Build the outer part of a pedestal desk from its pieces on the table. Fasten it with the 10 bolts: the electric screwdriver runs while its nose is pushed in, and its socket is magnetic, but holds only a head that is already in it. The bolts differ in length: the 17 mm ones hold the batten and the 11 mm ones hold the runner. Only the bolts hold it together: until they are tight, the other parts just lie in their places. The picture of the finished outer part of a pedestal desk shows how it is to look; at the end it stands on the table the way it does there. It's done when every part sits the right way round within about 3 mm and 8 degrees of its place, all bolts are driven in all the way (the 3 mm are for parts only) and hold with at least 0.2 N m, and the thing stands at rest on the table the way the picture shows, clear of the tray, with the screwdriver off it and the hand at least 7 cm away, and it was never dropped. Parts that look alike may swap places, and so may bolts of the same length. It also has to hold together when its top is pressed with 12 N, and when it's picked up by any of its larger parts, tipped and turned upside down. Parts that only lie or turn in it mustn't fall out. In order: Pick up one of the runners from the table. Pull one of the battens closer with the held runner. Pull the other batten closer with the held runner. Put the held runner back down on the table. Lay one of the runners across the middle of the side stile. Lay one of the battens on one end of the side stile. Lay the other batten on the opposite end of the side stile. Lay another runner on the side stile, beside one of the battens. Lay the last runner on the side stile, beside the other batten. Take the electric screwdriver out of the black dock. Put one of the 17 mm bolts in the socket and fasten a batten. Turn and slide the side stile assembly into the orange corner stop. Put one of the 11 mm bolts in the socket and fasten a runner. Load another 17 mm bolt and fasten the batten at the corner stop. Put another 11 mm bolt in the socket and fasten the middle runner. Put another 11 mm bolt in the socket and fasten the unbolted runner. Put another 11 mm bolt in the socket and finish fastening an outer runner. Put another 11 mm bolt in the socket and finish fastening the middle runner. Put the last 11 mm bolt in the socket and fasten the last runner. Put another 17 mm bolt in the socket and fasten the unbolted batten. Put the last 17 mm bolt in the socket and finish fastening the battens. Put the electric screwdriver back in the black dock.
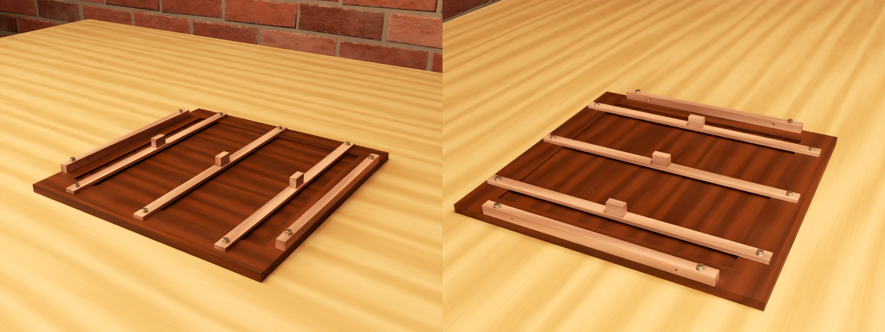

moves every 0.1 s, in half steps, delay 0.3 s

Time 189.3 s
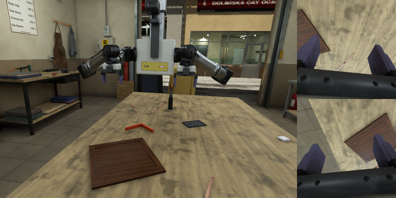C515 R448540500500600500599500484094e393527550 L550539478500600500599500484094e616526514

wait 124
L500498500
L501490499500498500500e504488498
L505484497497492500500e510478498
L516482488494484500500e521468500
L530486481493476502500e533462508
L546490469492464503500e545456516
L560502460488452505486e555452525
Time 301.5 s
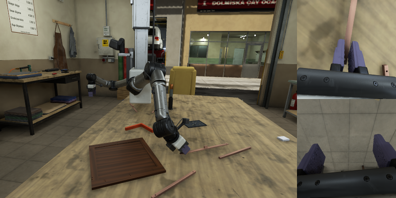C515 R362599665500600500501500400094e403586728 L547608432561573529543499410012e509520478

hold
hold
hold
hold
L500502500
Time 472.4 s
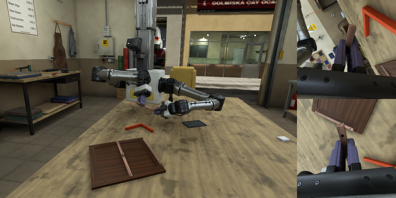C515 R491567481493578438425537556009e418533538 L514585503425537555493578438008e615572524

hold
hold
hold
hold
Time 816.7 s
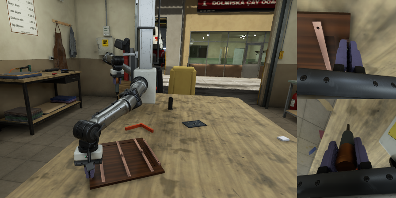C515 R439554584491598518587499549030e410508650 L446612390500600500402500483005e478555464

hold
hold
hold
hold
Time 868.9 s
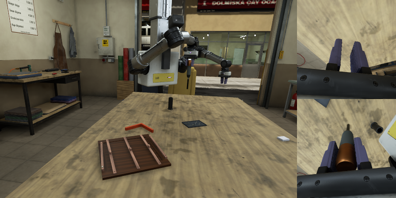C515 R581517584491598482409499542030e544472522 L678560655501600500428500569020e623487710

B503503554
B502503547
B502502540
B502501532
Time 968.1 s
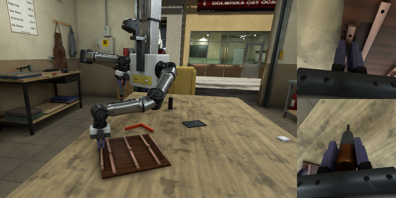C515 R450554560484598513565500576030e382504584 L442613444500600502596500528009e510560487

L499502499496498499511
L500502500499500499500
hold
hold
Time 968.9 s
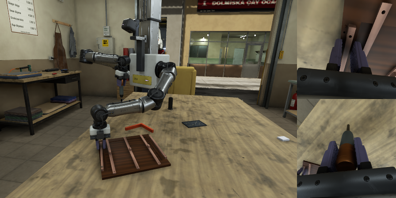C515 R450554560484598513565500576030e382504584 L441614444500600500596500528020e510560487

hold
L500494497
L501486499
L501476499500504500500
L501468499500512500506
L502466494500530500500
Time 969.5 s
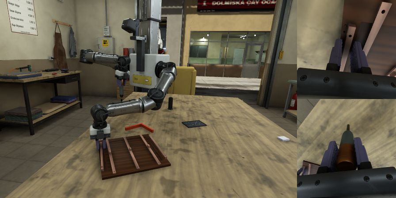C515 R450554560484598513565500576030e382504584 L442612444500600500596500528020e511559487

L505470491500550500505
L505478488500568500500
L506488487500580500504e502480491
L506494487500588500500
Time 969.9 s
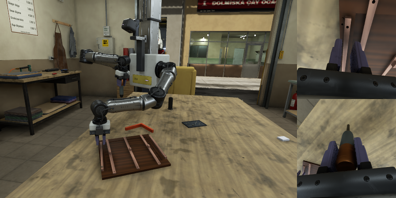C515 R450554560484598513565500576030e382504584 L442606443500600500600500508022e512557485

L508494485500590500500
L509496484500590500500
L509498484500590500500
L509498484500590500500
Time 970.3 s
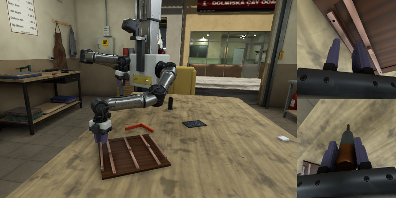C515 R450554560484598513565500576030e382504584 L444604440500600500587500450026e512553484

L508498485500590500500
L509498484500590500500
L508498485500592500500e501486496
L510500485500592500500
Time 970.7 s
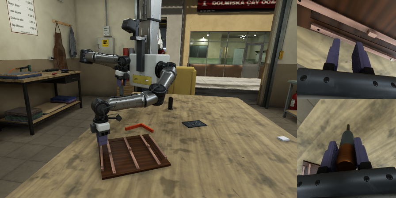C515 R450554560484598513565500576030e382504584 L446604437500600500539500408026e512552483

L509500484500590500500
L508500485500590500500
L506500487500592500500
L508498485500592500500
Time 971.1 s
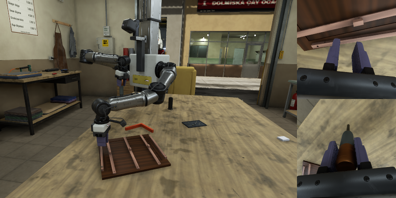C515 R450554560484598513565500576030e382505584 L448604434500600500475500403026e512550483

L509498484500590500500
L506498484500584500500
L505498486500578500500e494488500
L502498491499562501500
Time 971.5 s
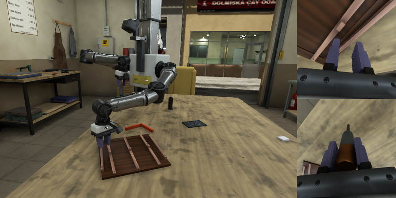C515 R450554560484598513565500576030e382505584 L449603431500600500422500438026e511549483

L502500494499542501500
L503502497500522500500
hold
L500498500500502500500
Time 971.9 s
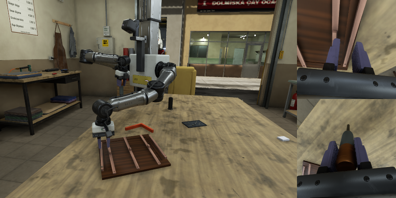C515 R450554560484598513565500576030e382505584 L450603428500600500402500478026e511547482

hold
L500500500
hold
L501500499
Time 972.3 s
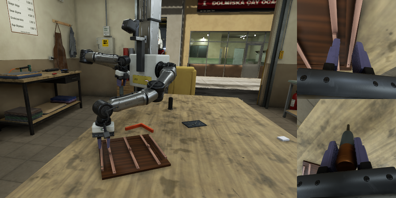C515 R450554560484598513565500576030e382505584 L450603428500600500402500482026e511547482

L505500497500498500500 B500500498
L511500496 B500500496
L515500498500498500500 B500500494
L521500494500496500500 B500500492
L525500493500496500500 B500500490
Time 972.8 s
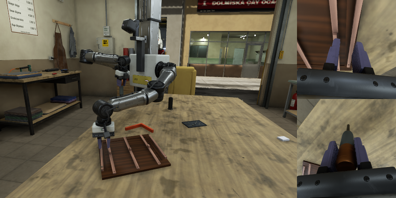C515 R450554560484598513565500576030e382505585 L451603428500600500402500481026e511547482

L528500493500496500500 B500501489
L532500491500494500500 B500501488
L536500489500494500500 B499500486
L542500489500494500500 B499500484
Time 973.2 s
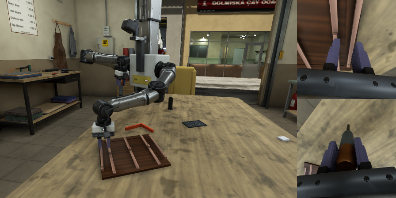C515 R449554561485598514567500574030e381505588 L451603428500600500402500482026e513548480

L543500490500494500500 B500501482
L547500486500492500500 B500501481
L551498484500492500500 B500500480
L554502487500492500500 B500500479
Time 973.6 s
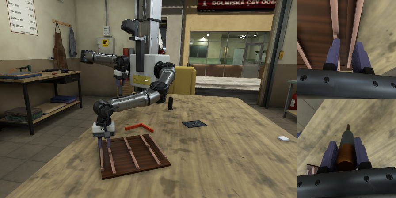C515 R447554564485598514570500571030e381505593 L451604429500600500402500482026e515548478

L556502488500492500500e550494491 B499501478
L557500484500490500500 B499501477
L561498482500490500500 B499501476
L563500483500490500500 B500500476
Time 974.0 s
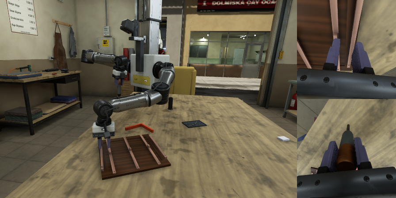C515 R444554567486598515574500567030e380505601 L451603428500600500402500482026e517548475

L563498486500490500500 B500501475
L564500485501490499500 B500501475
L564500482501490499500 B499500475
L566500483500490500500 B499500474
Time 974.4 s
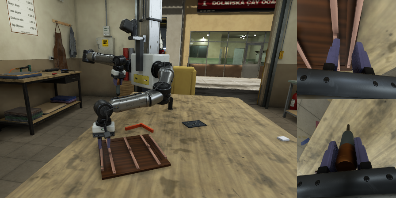C515 R442554571487598516579500562030e379504609 L451603428500600499402500482026e519547472

L563502486501490501500 B499501474
L563500483501490501500 B499501474
L565498480500490500500 B499501475
L566500483500490500500 B500501475
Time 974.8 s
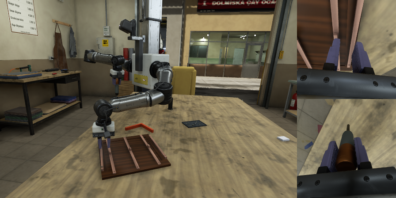C515 R439554576488598517583500556030e380504618 L451603429500600500402500482026e520547469

L561502485500490500500 B500500476
L557500484500490500500 B499500477
L556500485500492500500 B499500477
L556500485500492500500 B500501478
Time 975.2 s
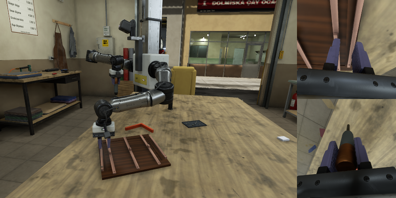C515 R437554580490598518587500550030e381504627 L451603428500600500402500482026e522545467

L554500484500492500500 B500501479
L549498484500492500500 B499500480
L545498489500492500500 B499500481
L545502492500492500500 B500501483
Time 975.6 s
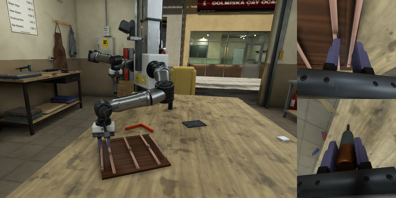C515 R435554584491598518590500544030e382504634 L451604428500600500402500482026e522543465

L540500488500494500500 B500500485
L535498485500496500500 B499500486
L529500494500496500500 B499500487
L525502496500496500500 B500500489
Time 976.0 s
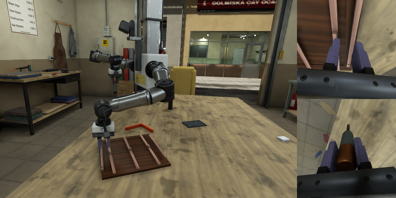C515 R434554588492598519592500539030e383504641 L451603428500600500402500482026e522541464

L522498493500496500500 B500500491
L517498493 B500500493
L515500495500498500500 B500500495
B500500496
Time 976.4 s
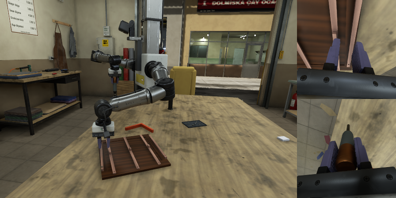C515 R433554591493598519593500536030e384504645 L450603429500600500402500482026e522540464

L504500498500498500500
hold
hold
hold
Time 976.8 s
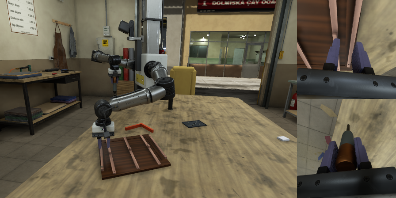C515 R433554592493598519594500535030e385504646 L450603429500600500402500482026e521539463

hold
hold
hold
hold
hold
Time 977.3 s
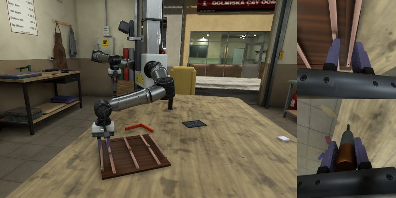C515 R433554592493598519594500535030e385504646 L450603428500600500402500482026e522539463

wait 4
L501500493
L502502483500500500503
L505502464
L508502448
L513504431
L515504420500500500497
